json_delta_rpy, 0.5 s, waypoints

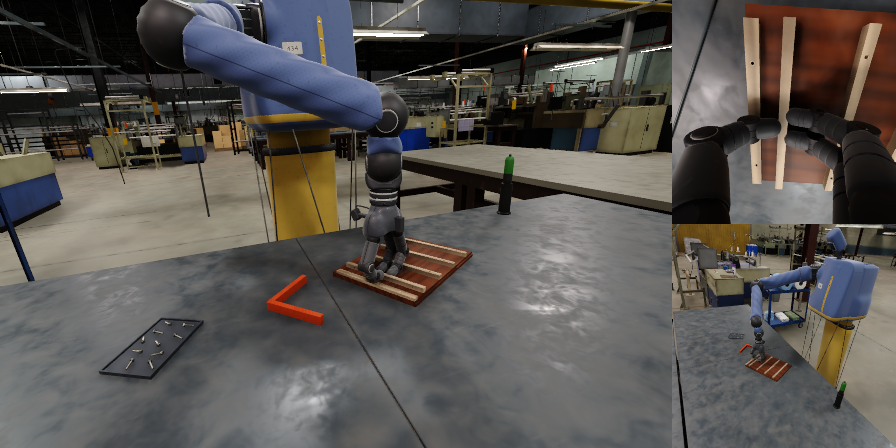R 735 -3 17, 0 -2 -100, -50 87 -2, 4, tips 0 -15 158, 15 12 160, -15 12 160. Base. Camera 1343 -292 374, -91 27 -31, 30 95 -6

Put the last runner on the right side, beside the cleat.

{"arm": {"position": {"x": -1.1, "y": 0.1, "z": -2.9}, "grip": 0.00, "thumb": {"thumb_x": 0.0, "thumb_y": 1.9, "thumb_z": -0.7}, "index": {"index_x": 0.0, "index_y": -2.3, "index_z": -1.0}, "middle": {"middle_x": 0.0, "middle_y": -1.8, "middle_z": -0.9}}}
